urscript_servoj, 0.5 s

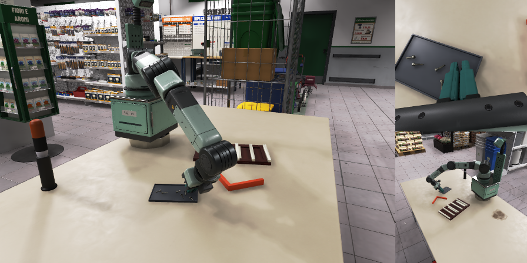R joints 46 89 24 43 -23 95 9, 385 -331 21, -54 42 -73, 61 79 0, 6. Camera 700 -980 450, -39 86 -32, 91 41 0
servoj([0.8105, 1.5467, 0.4183, 0.7494, -0.3976, 1.6609, 0.1638])
rq_move(239)

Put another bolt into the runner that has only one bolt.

servoj([0.8451, 1.3739, 0.4572, 1.0385, -0.4710, 1.4892, 0.1784])
rq_move(255)
